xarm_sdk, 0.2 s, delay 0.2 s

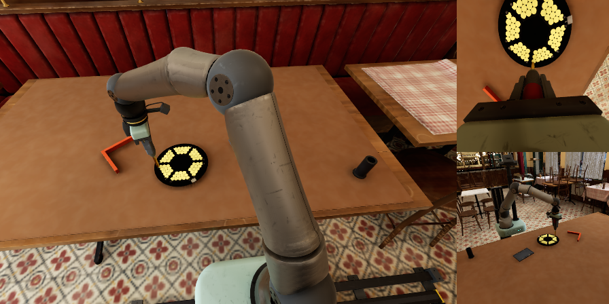R 495 356 128, 0 1 -100, -97 -24 0, 30. Base. Camera 9 141 651, 63 -7 -77, -12 -99 0
arm.set_servo_cartesian([494.9, 355.9, 128.2, 179.9, 0.8, -75.8])
arm.set_gripper_position(234)
base.move(0.0, 0.0, 0.0)

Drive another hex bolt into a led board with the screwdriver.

arm.set_servo_cartesian([494.5, 355.9, 120.8, 179.9, 0.8, -75.8])
arm.set_gripper_position(1)
